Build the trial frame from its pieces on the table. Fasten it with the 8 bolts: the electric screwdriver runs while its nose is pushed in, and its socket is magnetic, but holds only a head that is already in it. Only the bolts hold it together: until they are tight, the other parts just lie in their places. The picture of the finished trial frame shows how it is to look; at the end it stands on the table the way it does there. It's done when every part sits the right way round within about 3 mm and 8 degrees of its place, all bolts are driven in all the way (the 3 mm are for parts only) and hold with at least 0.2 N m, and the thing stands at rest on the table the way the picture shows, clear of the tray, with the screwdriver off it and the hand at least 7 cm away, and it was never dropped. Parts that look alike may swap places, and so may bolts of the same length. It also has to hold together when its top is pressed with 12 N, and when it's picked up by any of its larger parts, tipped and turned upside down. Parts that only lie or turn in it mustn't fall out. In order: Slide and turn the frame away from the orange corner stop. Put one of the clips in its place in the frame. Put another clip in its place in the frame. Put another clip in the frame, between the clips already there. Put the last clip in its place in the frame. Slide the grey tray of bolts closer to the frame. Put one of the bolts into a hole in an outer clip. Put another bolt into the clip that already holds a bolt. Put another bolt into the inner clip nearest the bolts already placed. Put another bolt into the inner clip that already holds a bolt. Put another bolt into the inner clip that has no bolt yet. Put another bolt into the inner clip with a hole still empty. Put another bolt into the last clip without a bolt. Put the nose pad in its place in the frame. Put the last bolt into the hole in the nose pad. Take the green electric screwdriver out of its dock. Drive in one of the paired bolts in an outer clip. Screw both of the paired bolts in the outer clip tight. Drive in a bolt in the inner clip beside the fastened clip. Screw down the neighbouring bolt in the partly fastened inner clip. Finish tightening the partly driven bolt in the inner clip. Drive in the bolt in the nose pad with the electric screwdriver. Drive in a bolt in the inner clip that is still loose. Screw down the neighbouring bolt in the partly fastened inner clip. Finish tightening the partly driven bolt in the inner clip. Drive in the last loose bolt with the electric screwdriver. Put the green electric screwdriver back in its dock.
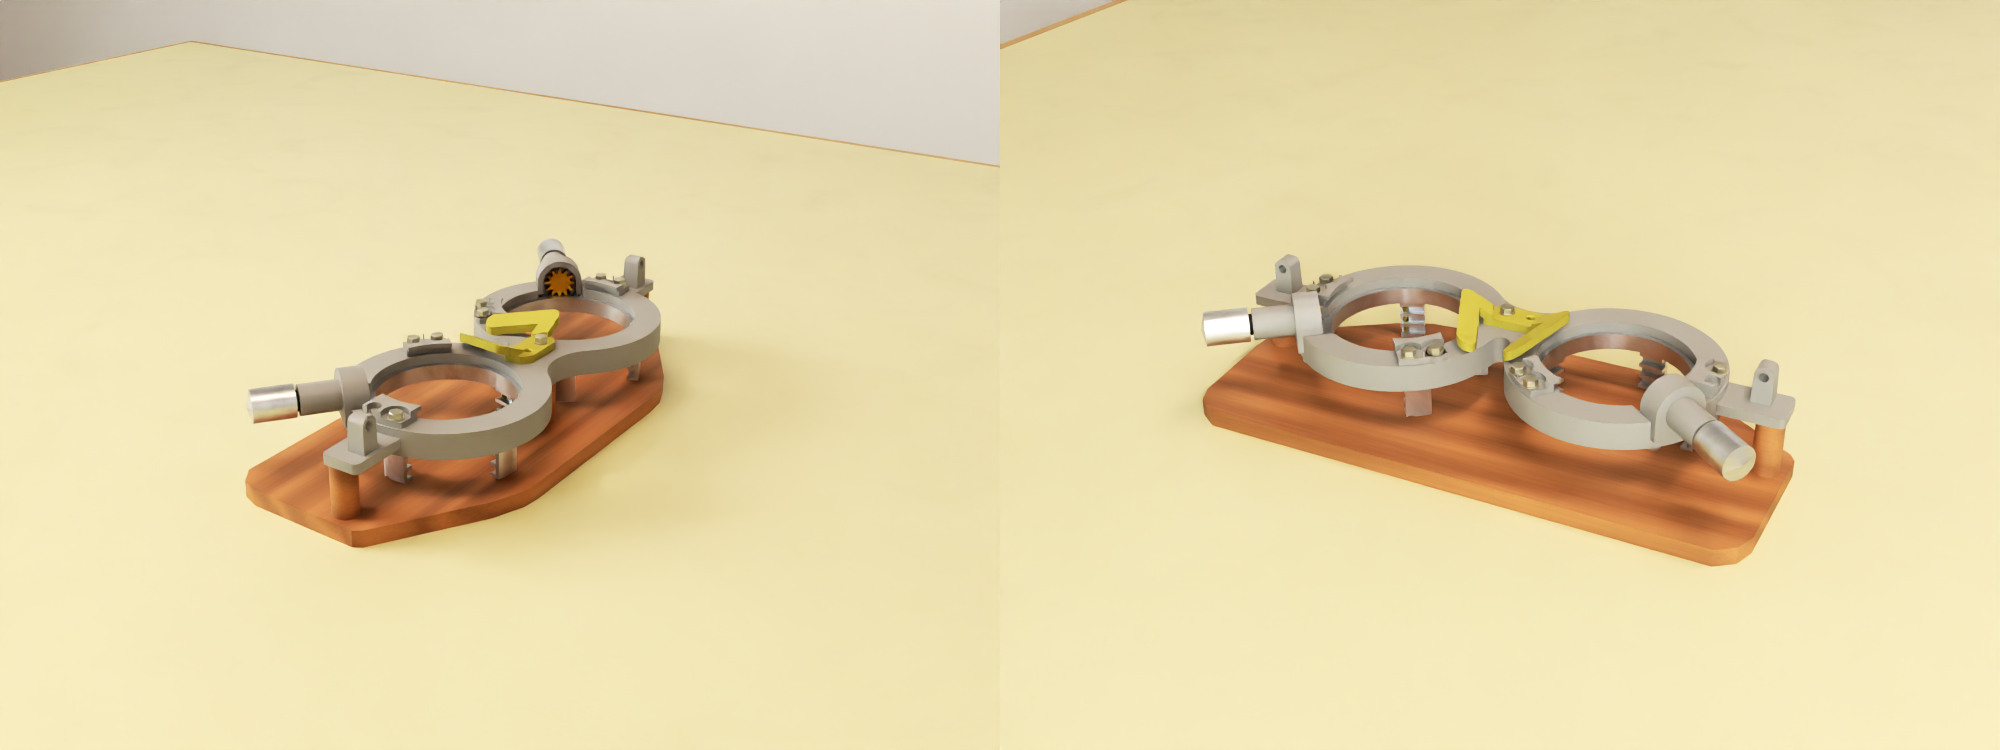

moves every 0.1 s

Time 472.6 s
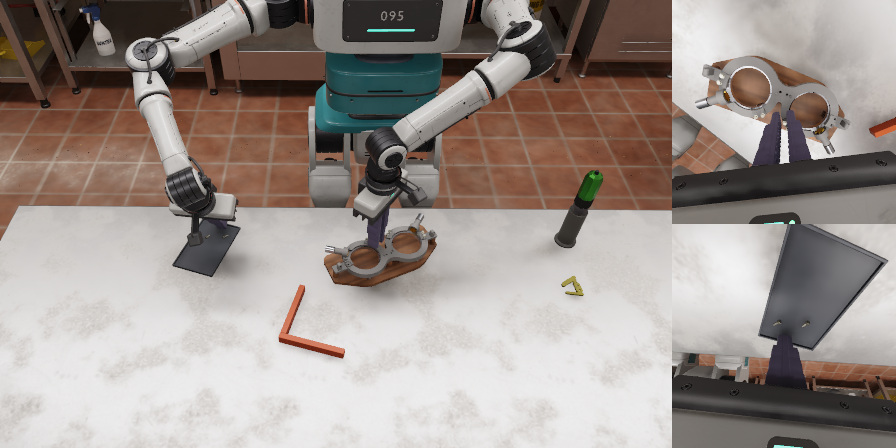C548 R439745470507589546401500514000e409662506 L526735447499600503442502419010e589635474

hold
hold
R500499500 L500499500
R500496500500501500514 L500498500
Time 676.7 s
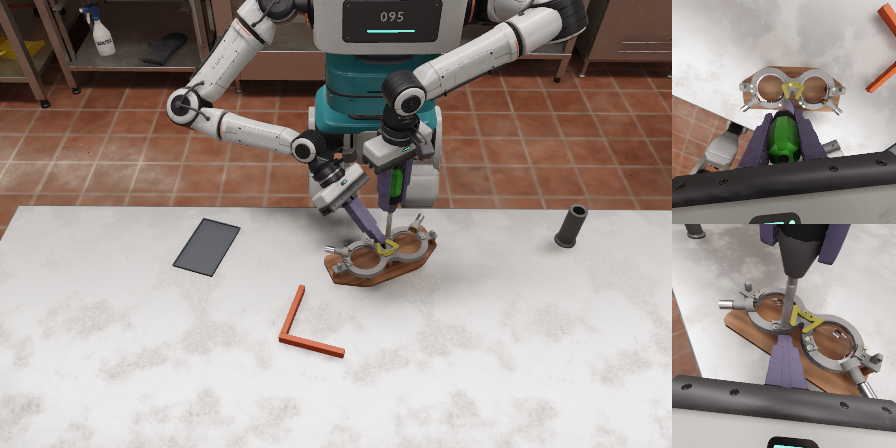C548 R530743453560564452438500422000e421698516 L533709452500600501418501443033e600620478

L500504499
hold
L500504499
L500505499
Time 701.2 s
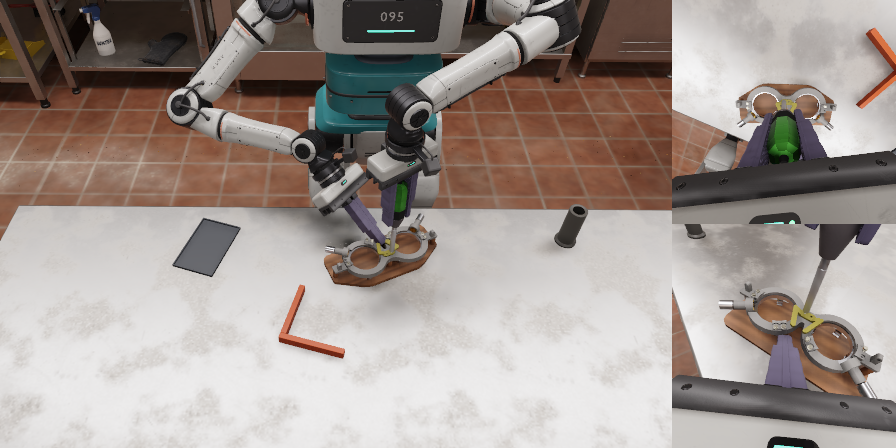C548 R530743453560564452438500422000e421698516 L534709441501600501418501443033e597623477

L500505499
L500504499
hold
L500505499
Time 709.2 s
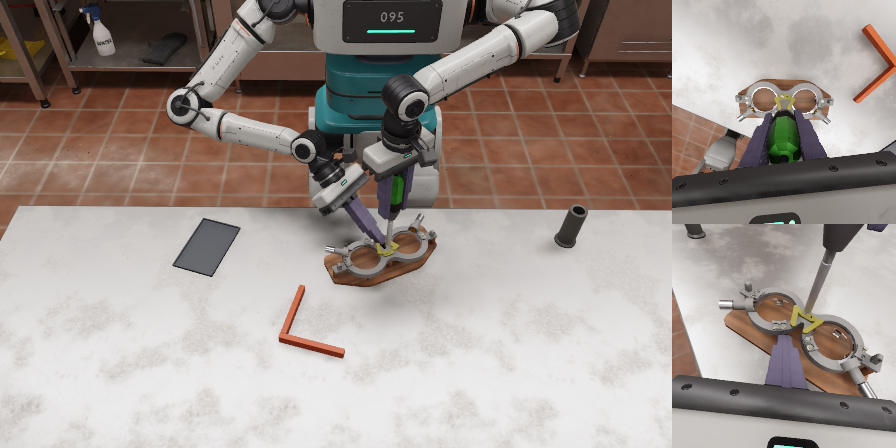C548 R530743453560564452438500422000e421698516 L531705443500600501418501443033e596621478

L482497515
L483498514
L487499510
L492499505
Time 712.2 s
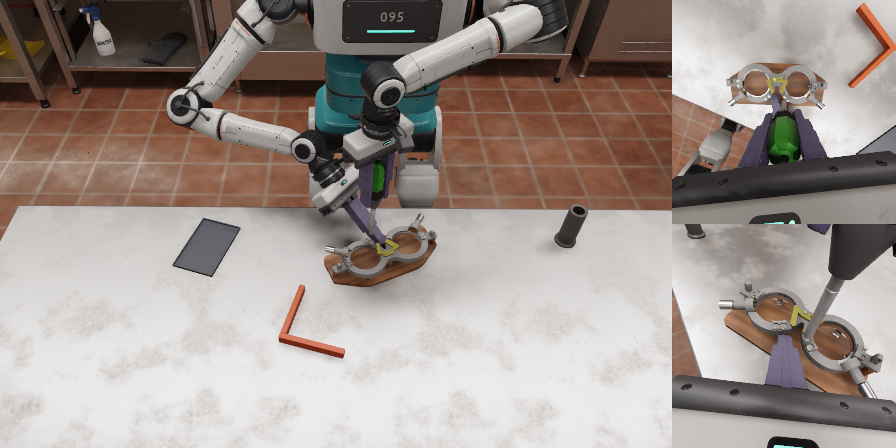C548 R530743453560564452438500422000e421698516 L524704450500600501418501443033e591620478

hold
hold
hold
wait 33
L498501499
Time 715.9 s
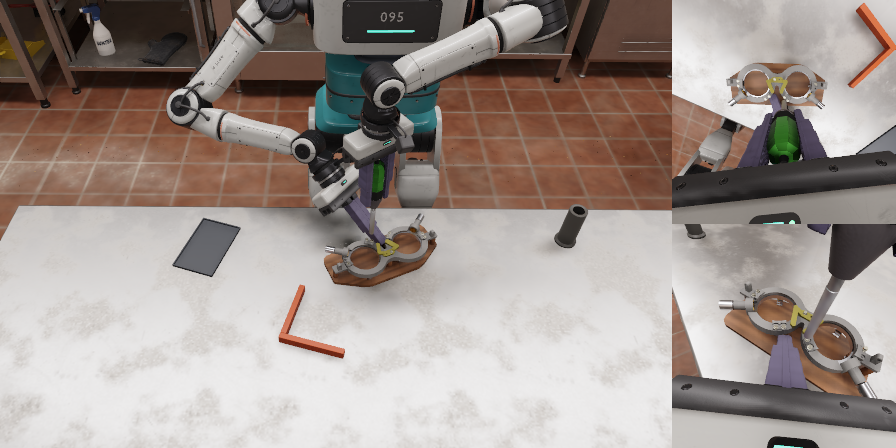C548 R530743453560564452438500422000e421698516 L524704450500600501418501443033e591620478

L496502499
L495503499
L495504498
L496505498
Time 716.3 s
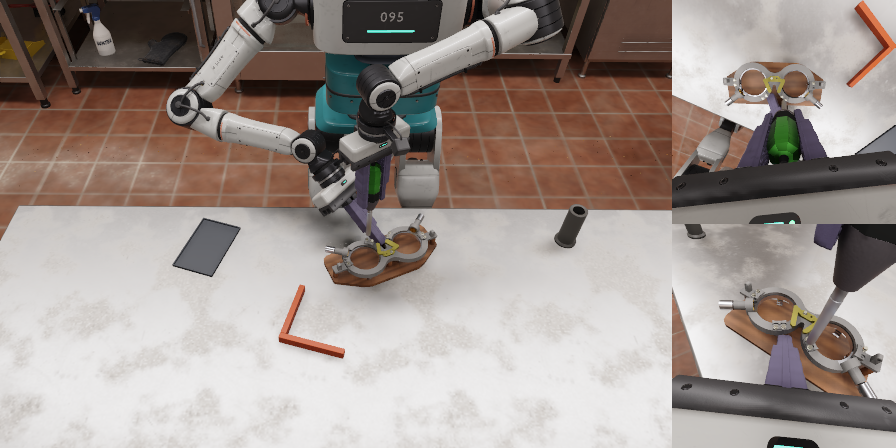C548 R530743453560564452438500422000e421698516 L522705450500600501418501443033e589621478

L498504498
L499503499
hold
hold
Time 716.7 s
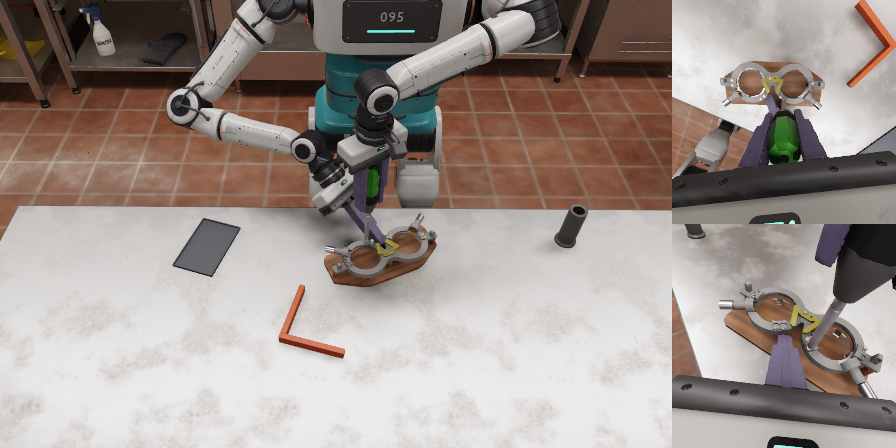C548 R530743453560564452438500422000e421698516 L521707450500600501418501443033e588622478

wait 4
L501500499
L501502499
hold
L500502499
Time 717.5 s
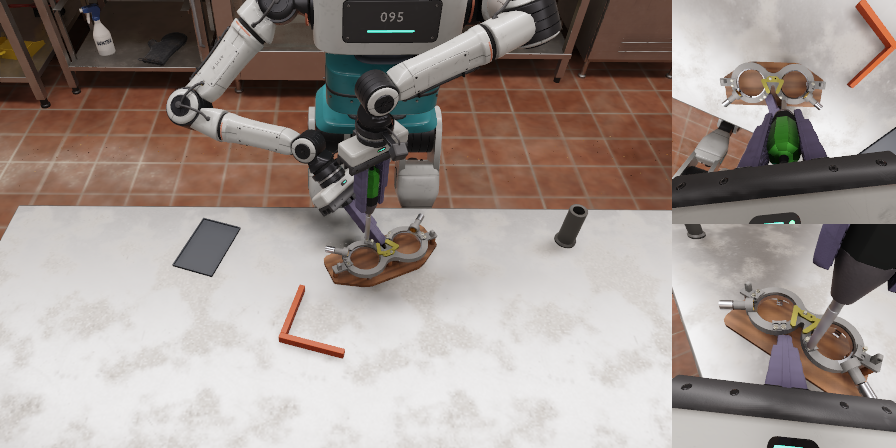C548 R530743453560564452438500422000e421698516 L521708449500600501418501443033e588622477

hold
hold
hold
hold
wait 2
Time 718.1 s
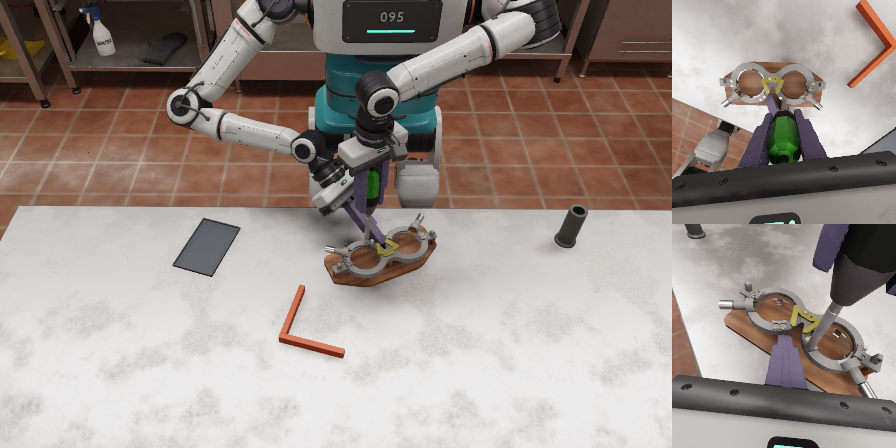C548 R530743453560564452438500422000e421698516 L521708449500600501418501443033e588622477

hold
L500500499
hold
L501500498
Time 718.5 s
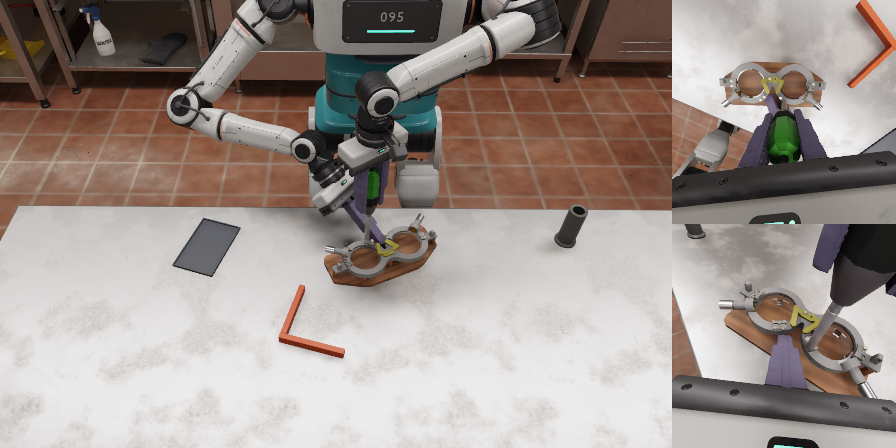C548 R530743453560564452438500422000e421698516 L521708449500600501418501443033e588622477

hold
hold
L500500499
hold
hold
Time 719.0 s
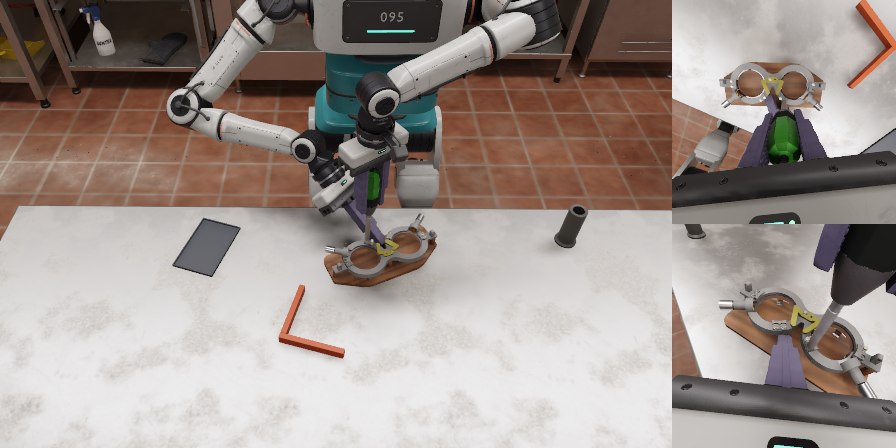C548 R530743453560564452438500422000e421698516 L521708449500600501418501443033e589622477

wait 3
L500500499
hold
L500501499
L500501499
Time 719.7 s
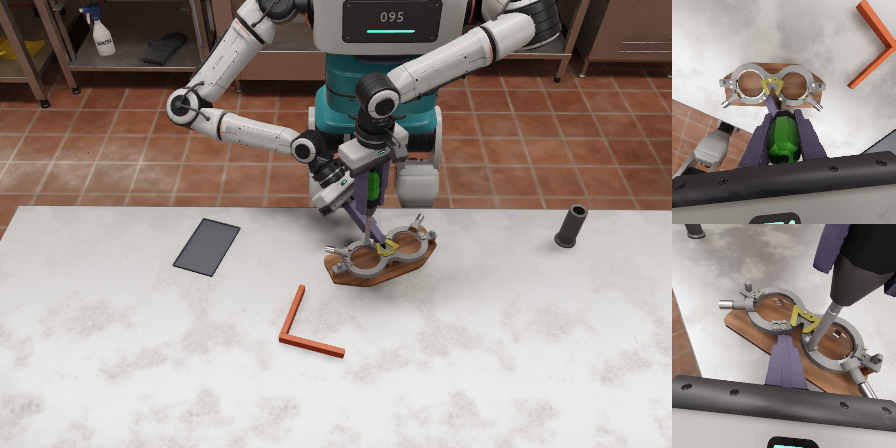C548 R530743453560564452438500422000e421698516 L522709449500600501418501443033e588622477

L500502500
L500502499
L500503499
hold
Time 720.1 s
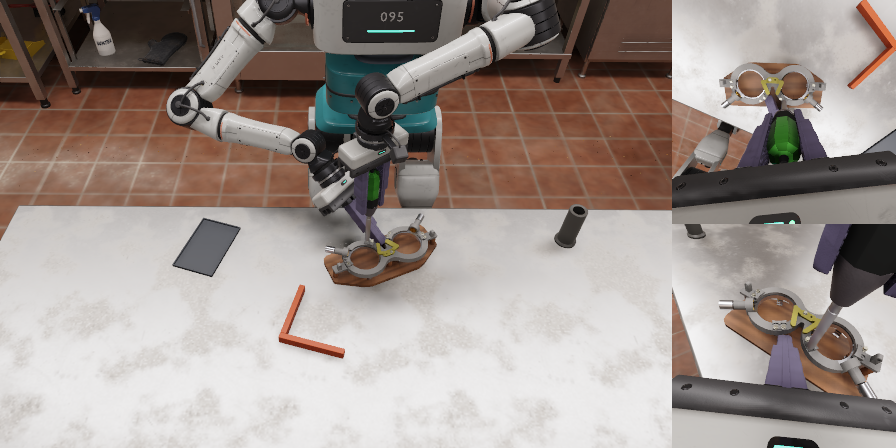C548 R530743453560564452438500422000e421698516 L522709449500600501418501443033e588623477

L500504499
hold
L500504499
hold
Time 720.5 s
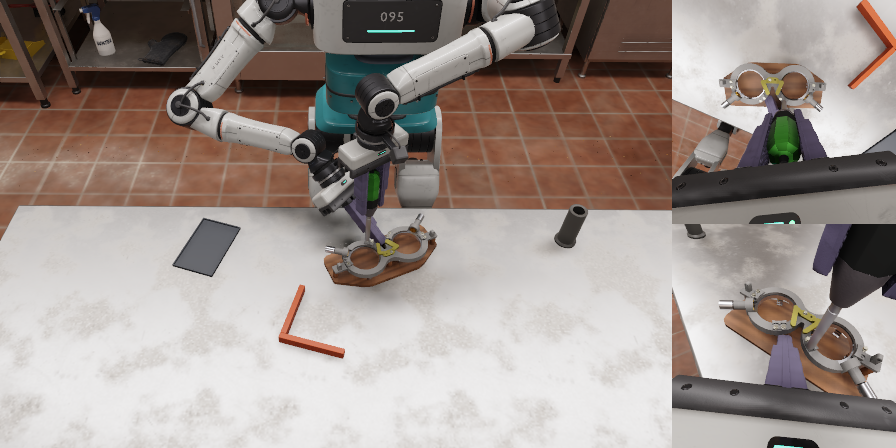C548 R530743453560564452438500422000e421698516 L522709449500600501418501443033e588623477

L500504499
L500505499
hold
hold
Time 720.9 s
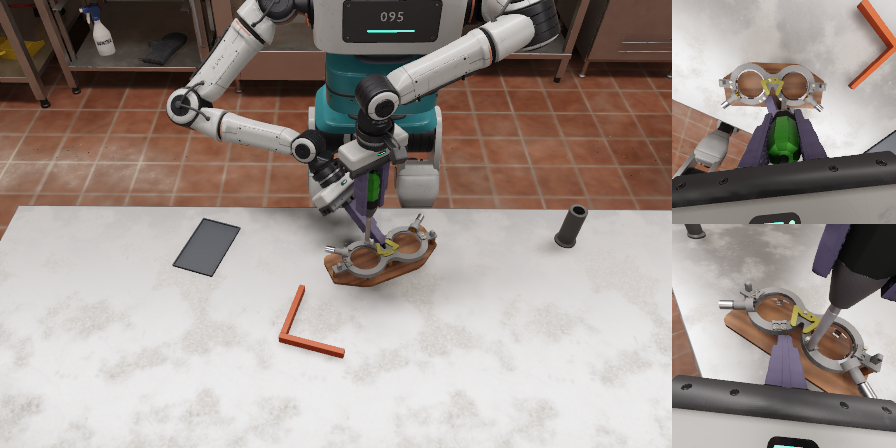C548 R530743453560564452438500422000e421698516 L522709449500600501418501443033e588623477

hold
L500505499
hold
L500504499
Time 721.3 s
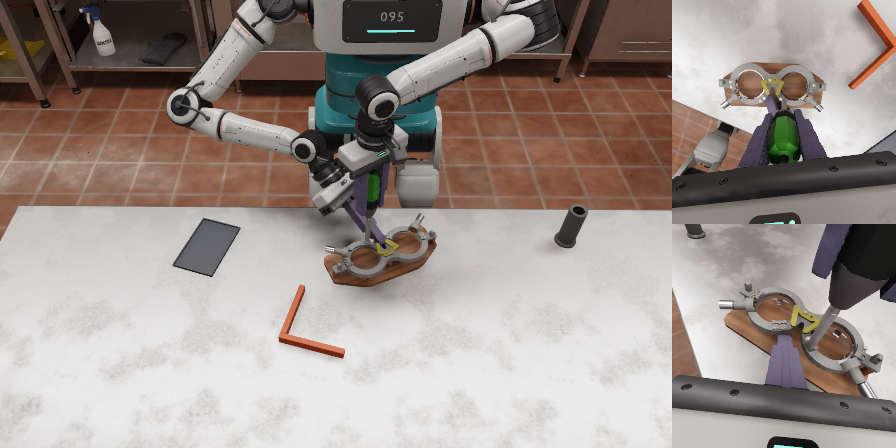C548 R530743453560564452438500422000e421698516 L522709449500600501418501443033e588623477

hold
hold
hold
hold
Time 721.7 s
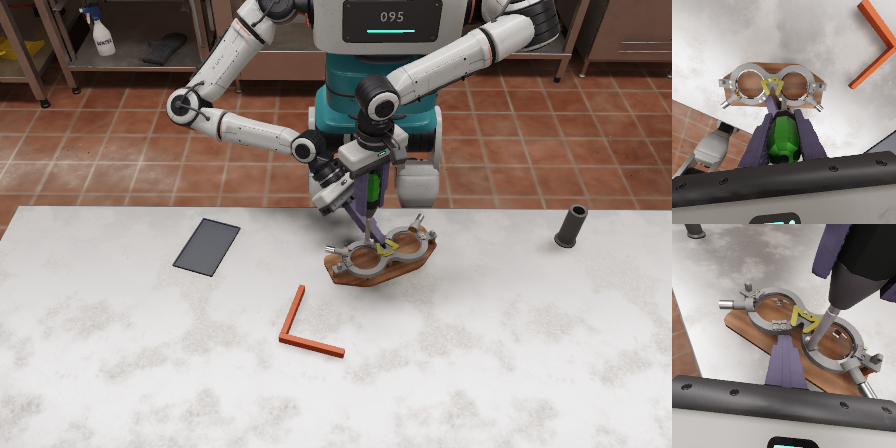C548 R530743453560564452438500422000e421698516 L521709449500600501418501443033e588623477

hold
hold
hold
hold
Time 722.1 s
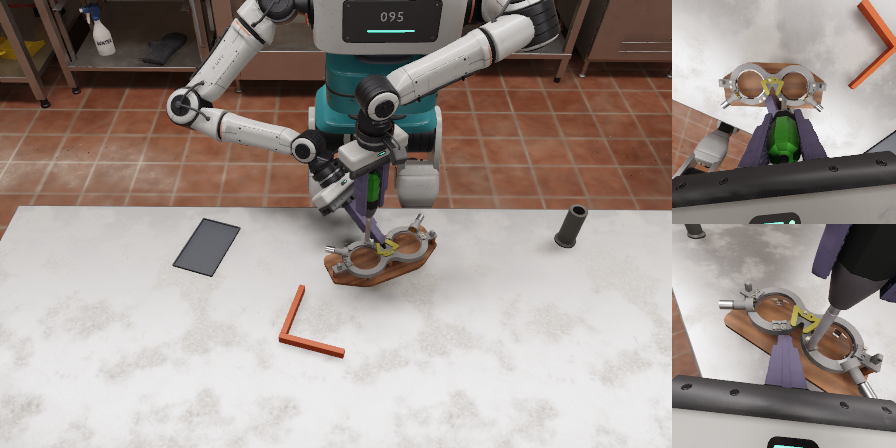C548 R530743453560564452438500422000e421698516 L521709449500600501418501443033e588623477

hold
hold
hold
L500501499
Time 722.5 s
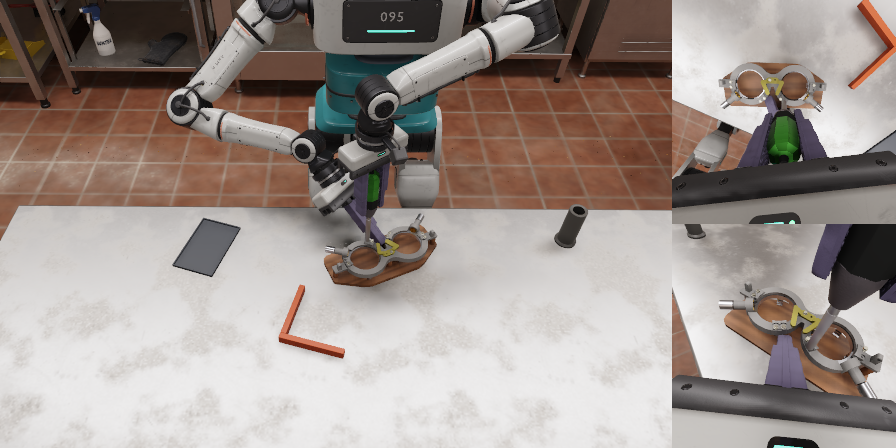C548 R530743453560564452438500422000e421698516 L521709449500600501418501443033e588623477

L500498499
L501495499
L501491498
L500488497
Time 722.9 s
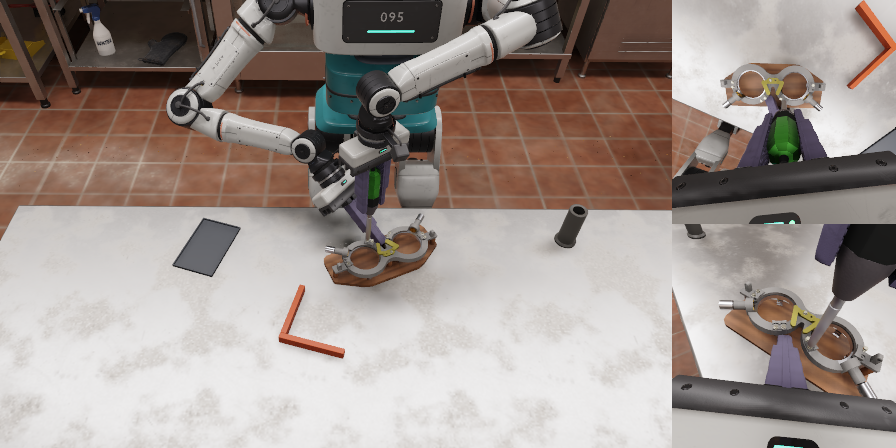C548 R530743453560564452438500422000e421698516 L522707449500600501418501443033e589622477

L499490496
L500494495
L501496495
L501498496
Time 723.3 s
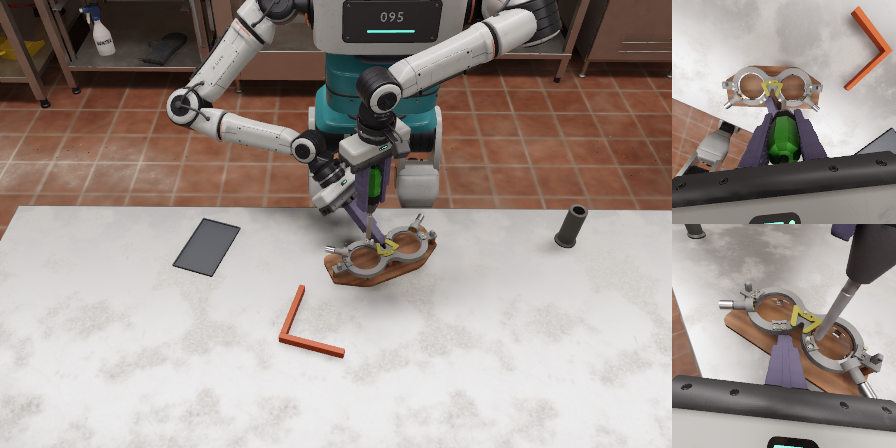C548 R530743453560564452438500422000e421698516 L522704447500600501418501443033e588621478

hold
hold
hold
hold
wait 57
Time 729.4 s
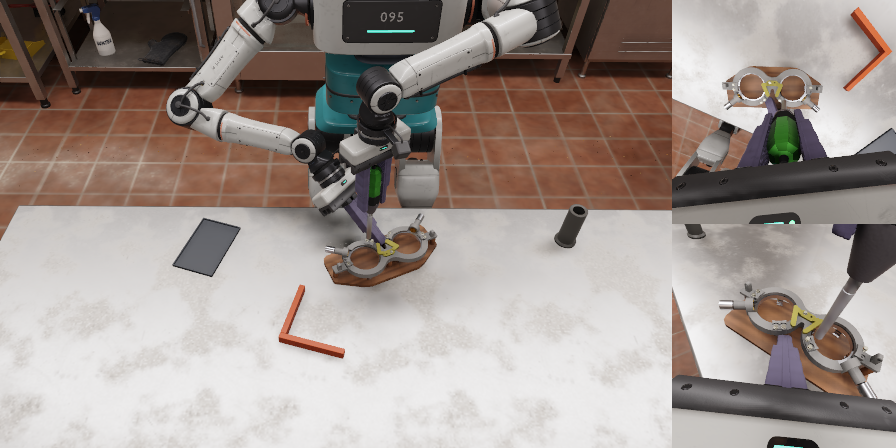C548 R530743453560564452438500422000e421698516 L522704447500600501418501443033e588621478

hold
hold
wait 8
L501500500
L503501501
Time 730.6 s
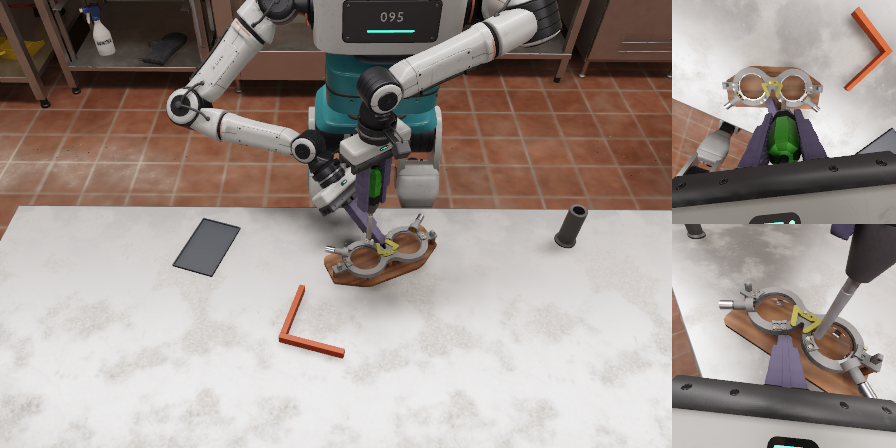C548 R530743453560564452438500422000e421698516 L522705447500600501418501443033e589621478

L504502501
L505503501
L505504501
L503504501e502498501
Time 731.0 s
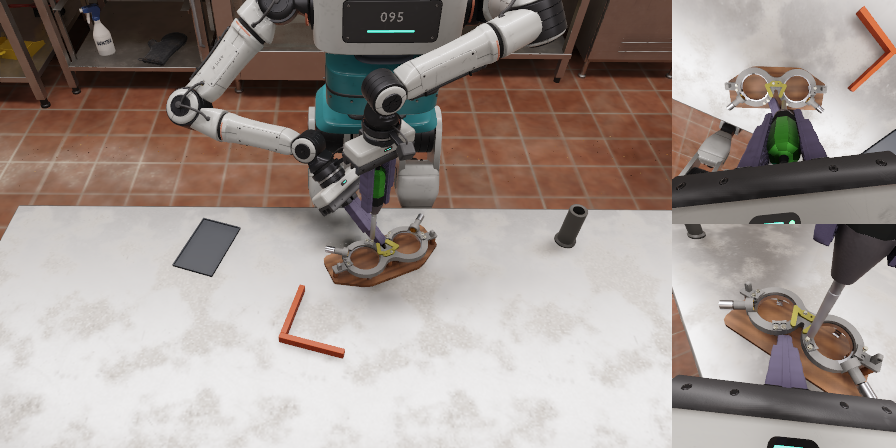C548 R530743453560564452438500422000e421698516 L524706448500600501418501443033e591621478

L501503500
L500502499
L500502499
hold
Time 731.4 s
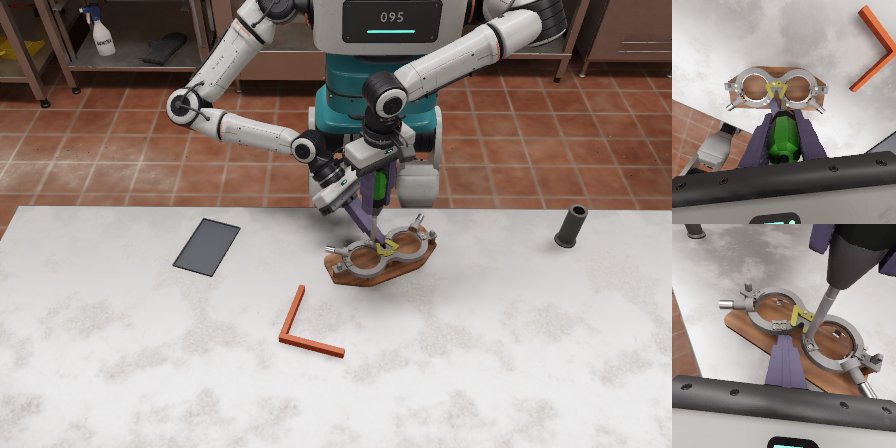C548 R530743453560564452438500422000e421698516 L524707448500600501418501443033e591621478

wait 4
L500500500
L500501500
L500502499
L500502499
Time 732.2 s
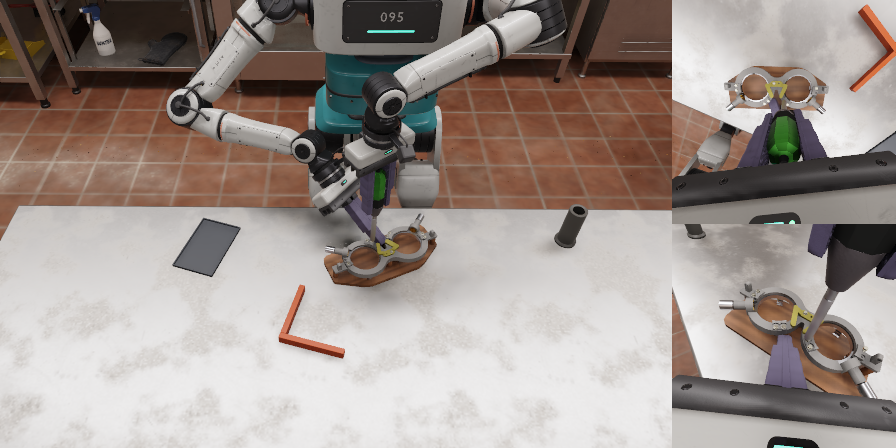C548 R530743453560564452438500422000e421698516 L524708448500600501418501443033e591622478

hold
hold
hold
hold
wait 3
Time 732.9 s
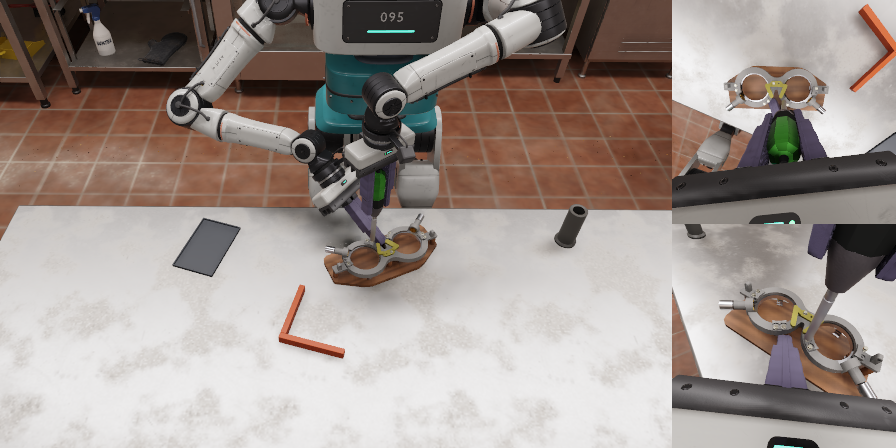C548 R530743453560564452438500422000e421698516 L524708448500600501418501443033e591622478

L500501500
hold
L500502499
L500503499
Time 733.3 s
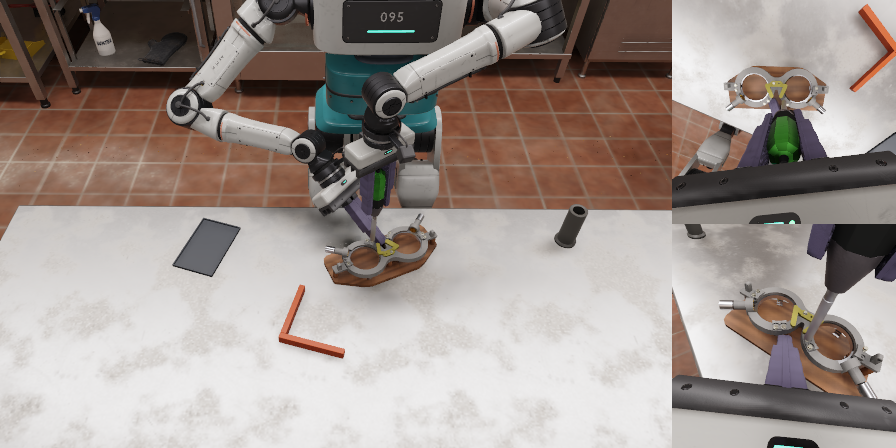C548 R530743453560564452438500422000e421698516 L524708448500600501418501443033e591622478

hold
L500504500
L500505500
hold
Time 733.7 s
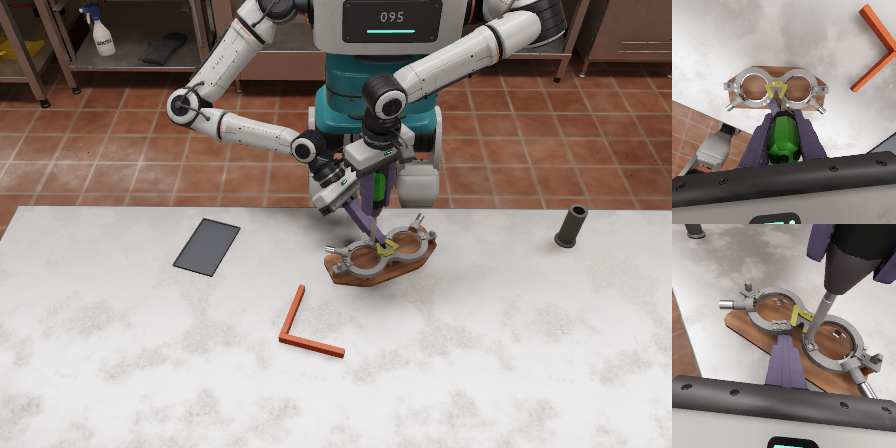C548 R530743453560564452438500422000e421698516 L524708448500600500418500443033e591622477

L500505499
hold
hold
L500504500
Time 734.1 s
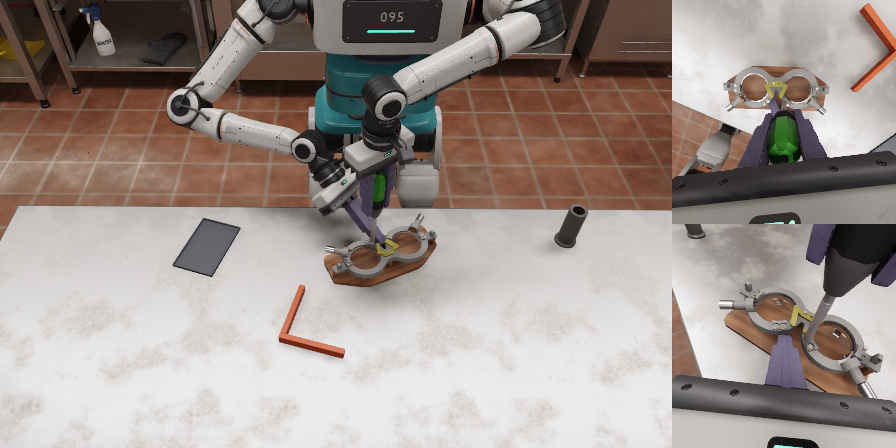C548 R530743453560564452438500422000e421698516 L524709448500600501418501443033e590622477

hold
L500504499
L500504499
hold
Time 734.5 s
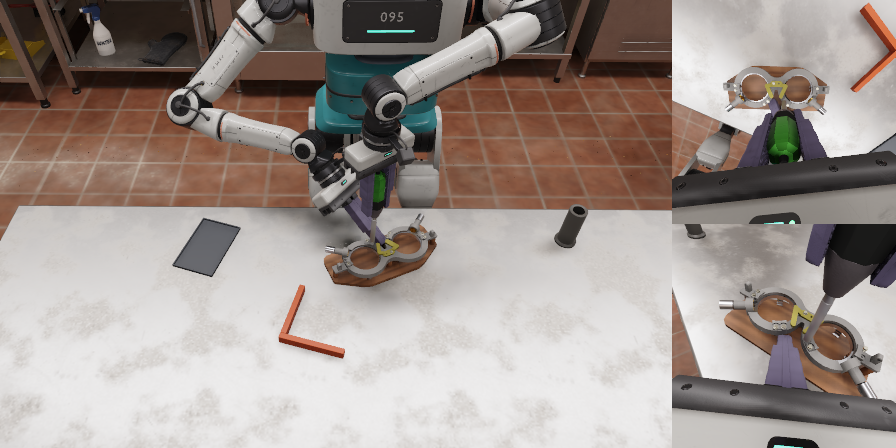C548 R530743453560564452438500422000e421698516 L524709448500600501418501443033e590622477

L500505499
hold
hold
hold
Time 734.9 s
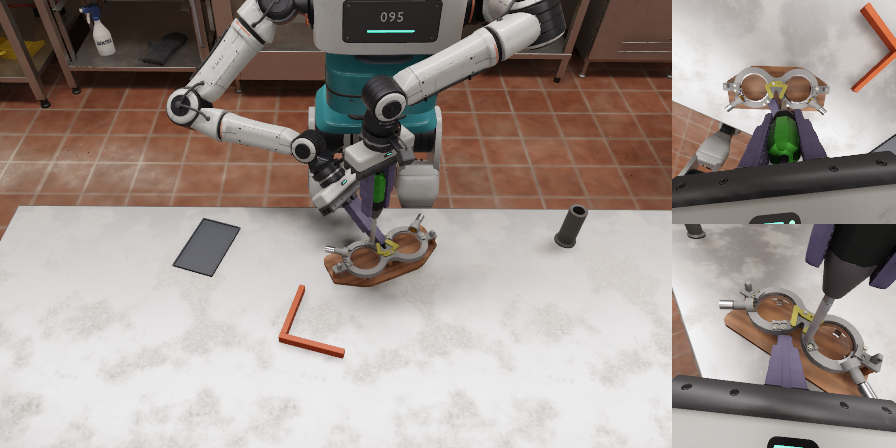C548 R530743453560564452438500422000e421698516 L524709448500600501418501443033e590622477

hold
hold
hold
hold
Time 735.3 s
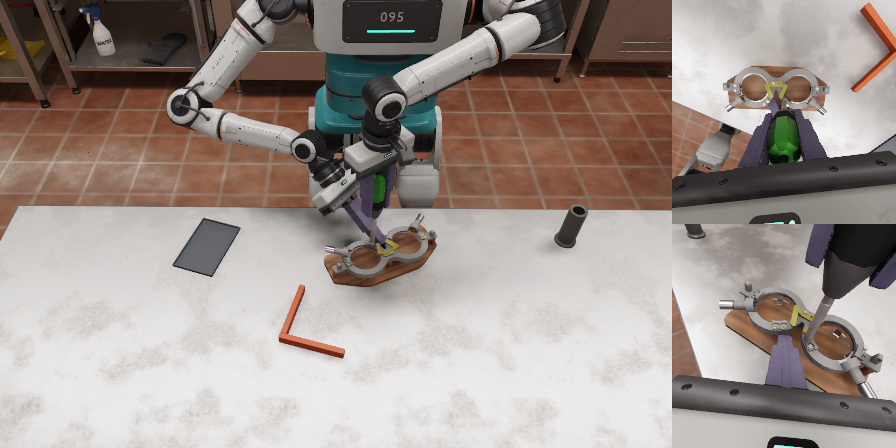C548 R530743453560564452438500422000e421698516 L524709448500600501418501443033e590622477

hold
hold
L500505500
hold
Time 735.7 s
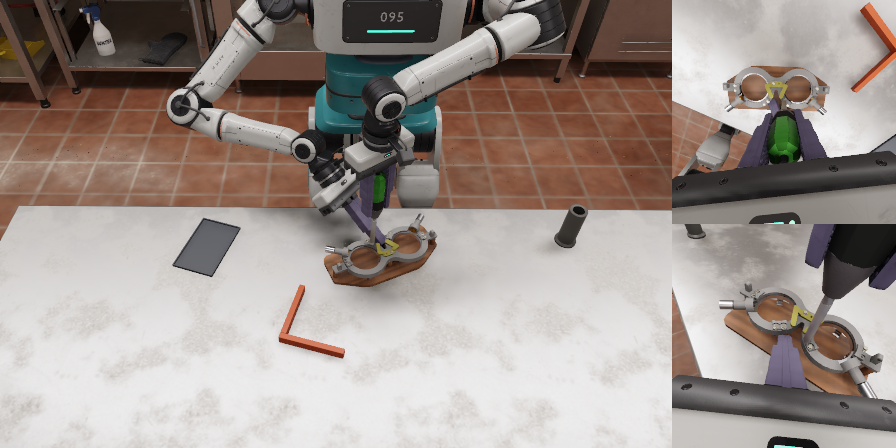C548 R530743453560564452438500422000e421698516 L524710448500600501418501443033e590622477

L499505500
L499506499
hold
hold
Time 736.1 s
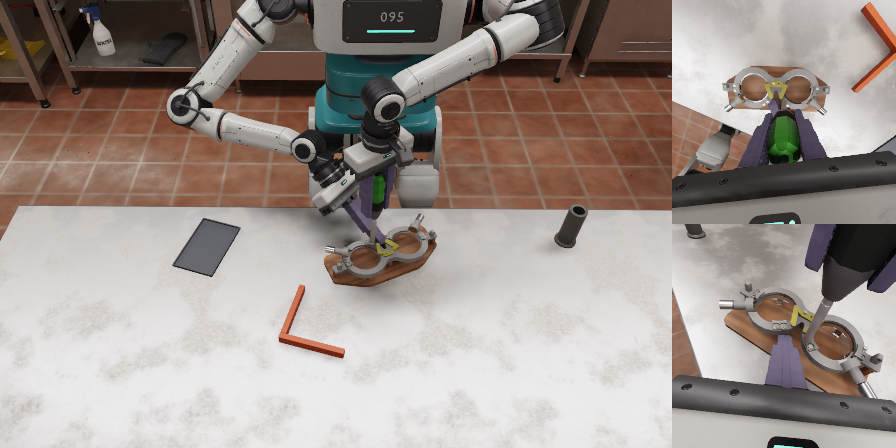C548 R530743453560564452438500422000e421698516 L524710448501600501418501443033e590623477

hold
hold
hold
hold
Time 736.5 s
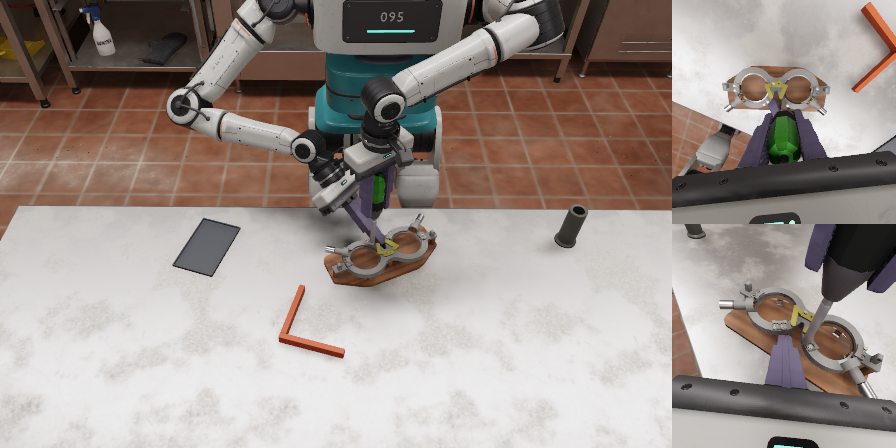C548 R530743453560564452438500422000e421698516 L524710448501600501418501443033e590623477

hold
hold
hold
hold
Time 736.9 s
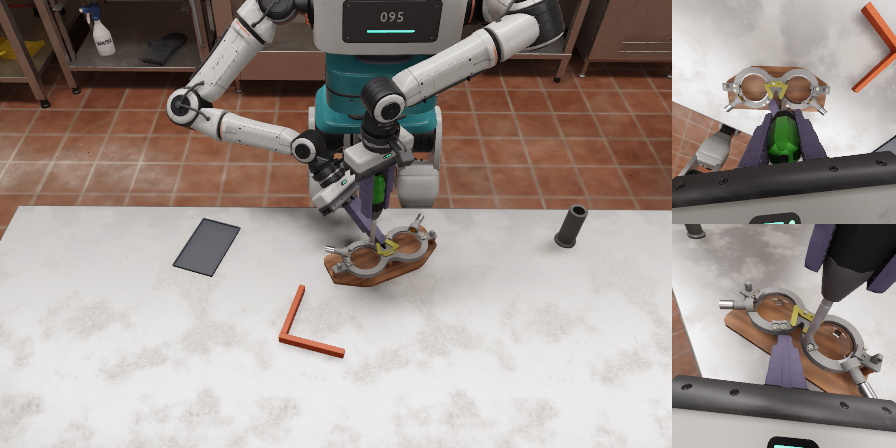C548 R530743453560564452438500422000e421698516 L524710448501600501418501443033e590623477

hold
L500504500
hold
hold
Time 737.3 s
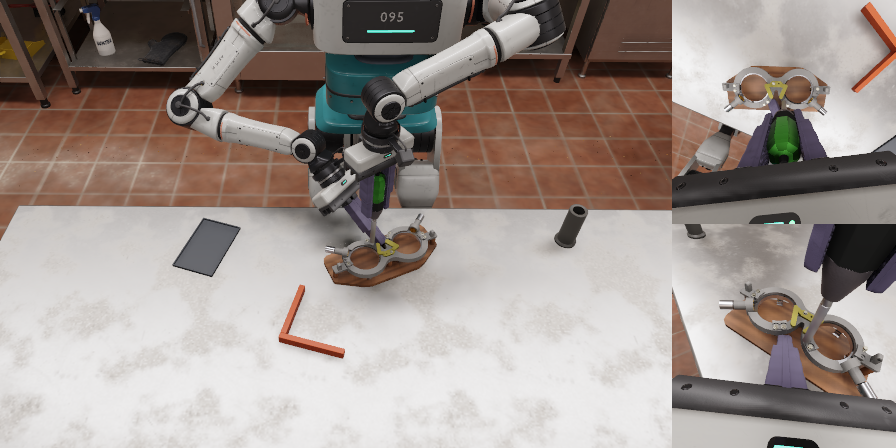C548 R530743453560564452438500422000e421698516 L524710448500600501418501443033e590623477

hold
hold
hold
hold
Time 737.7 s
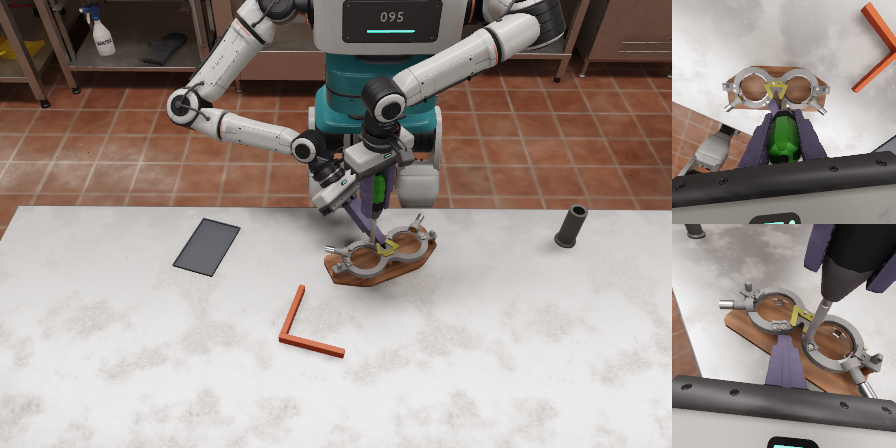C548 R530743453560564452438500422000e421698516 L524710448500600501418501443033e590623477

hold
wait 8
L500503499
L500501499
L499497500
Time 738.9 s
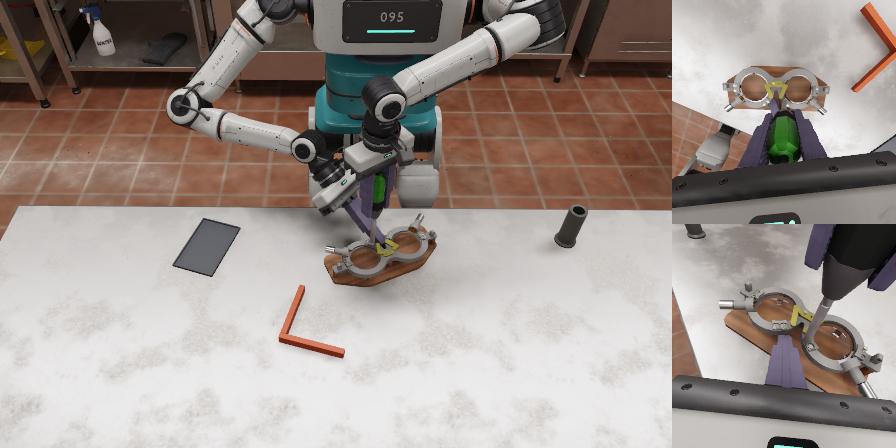C548 R530743453560564452438500422000e421698516 L524710448500600501418501443033e590622477

L497494500
L495492501
L492494502
L494500501
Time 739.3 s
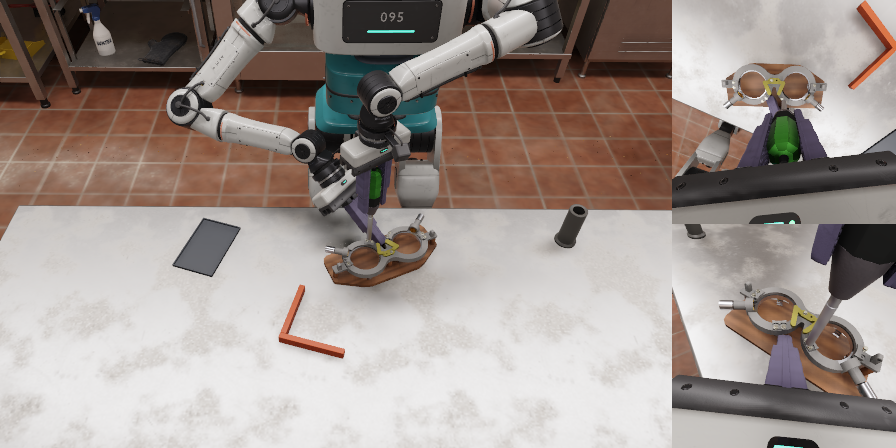C548 R530743453560564452438500422000e421698516 L522708449500600501418501443033e589622478

L496502500
L499503500
L500503500
L501502499
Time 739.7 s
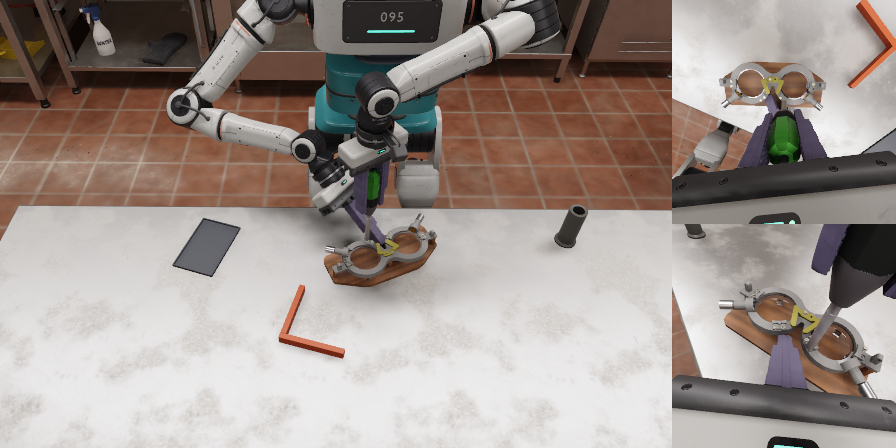C548 R530743453560564452438500422000e421698516 L521709449500600501418501443033e588622477

L501503499
L500504499
hold
L500504499
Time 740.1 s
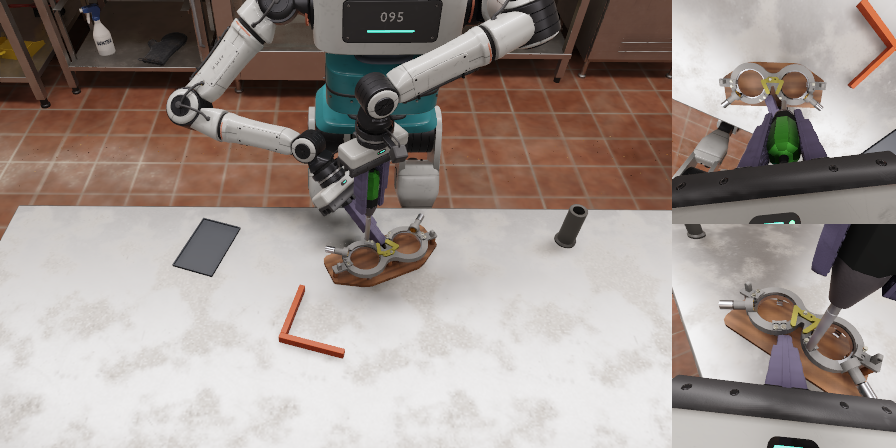C548 R530743453560564452438500422000e421698516 L521709449500600501418501443033e588622477

hold
L501504499
hold
L500505498
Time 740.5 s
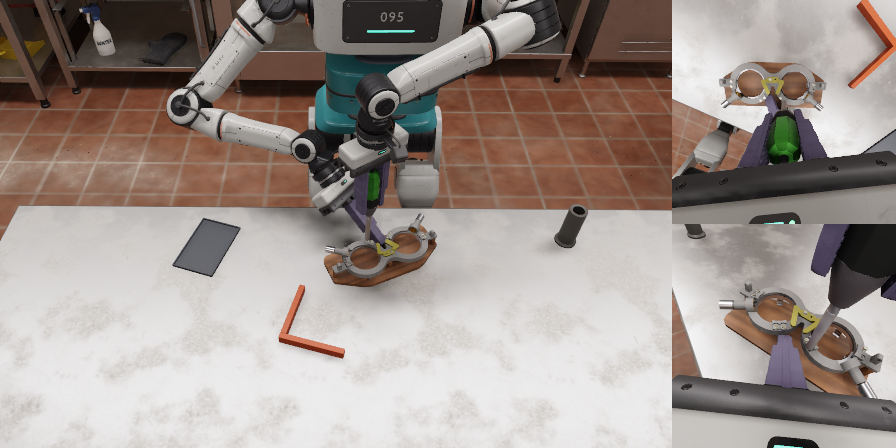C548 R530743453560564452438500422000e421698516 L522709449500600501418501443033e588622477

L500505499
L500505499
L500505500
hold
